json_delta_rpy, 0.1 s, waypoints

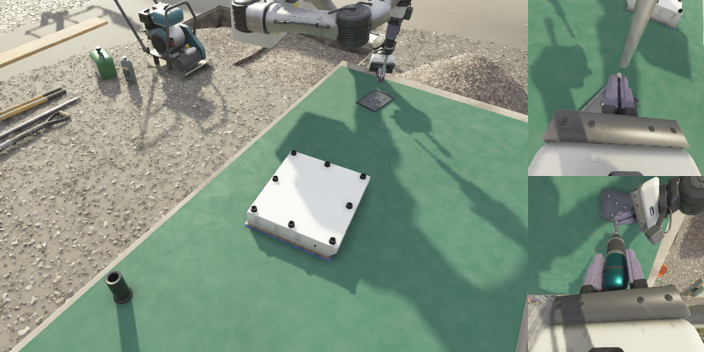R 490 49 308, 0 0 -100, -1 100 0, 31. L 486 65 114, 24 -91 -34, -97 -26 0, 2. Base. Camera 667 -1350 878, -32 63 -70, 89 45 -1

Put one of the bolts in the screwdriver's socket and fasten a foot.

{"right": {"position": {"x": 0.0, "y": 1.6, "z": -11.2}, "grip": 0.00}, "left": {"position": {"x": 0.4, "y": -0.6, "z": -0.2}, "rotation": {"roll": 0.4, "pitch": -0.4, "yaw": -0.7}, "grip": 0.00}}
